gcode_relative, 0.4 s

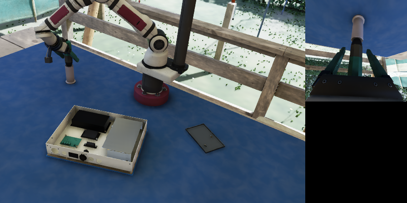R 151 -381 130, -63 -15 -76, 24 -97 0, 68. Camera 969 546 768, -71 -39 -58, -54 84 9

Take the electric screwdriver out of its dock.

G91 G1 X-0.3 Y-0.5 Z-1.5 A0.0 B0.0 C0.0 S27.9
